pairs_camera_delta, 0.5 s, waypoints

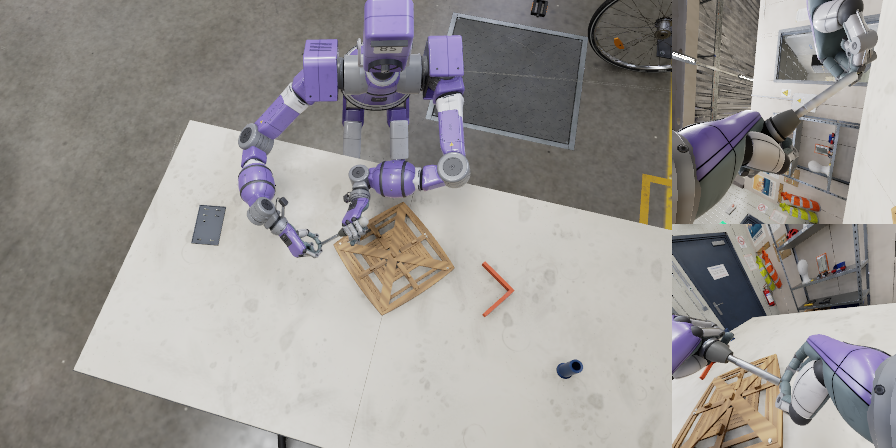R -45 67 1683, 83 9 55, 16 90 -40, 0, tips 18 41 106, 19 54 107, 7 45 65, -10 42 58. L 80 62 1591, 39 92 -6, 61 -21 76, 0, tips 35 -63 103, 20 -37 69, 5 -36 68, -9 -33 62. Base. Camera 1689, -3 -40 -92

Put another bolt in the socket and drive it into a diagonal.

R: position x=-6 y=+3 z=+5 thumb thumb_x=+1 thumb_y=+2 thumb_z=-1 index index_x=+0 index_y=-2 index_z=-1 middle middle_x=+0 middle_y=+0 middle_z=+0 ring ring_x=+0 ring_y=+0 ring_z=+0 | L: position x=+0 y=+0 z=+0 rotation rx=+0.2 ry=+0.0 rz=+0.0 thumb thumb_x=-1 thumb_y=-1 thumb_z=+0 index index_x=+1 index_y=-10 index_z=-11 middle middle_x=+0 middle_y=-8 middle_z=-8 ring ring_x=-1 ring_y=-9 ring_z=-8 | base forward=+0 left=+0 turn_left=+0.0
